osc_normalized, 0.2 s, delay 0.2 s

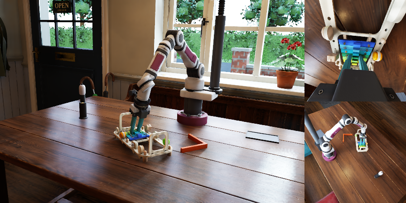R 416 -117 49, -18 -31 -93, 86 -51 0, 23. Camera 1375 488 471, -85 -46 -24, -49 87 3

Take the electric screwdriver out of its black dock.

[-0.006, -0.002, 0.037, 0.000, 0.000, 0.000, 0.44]
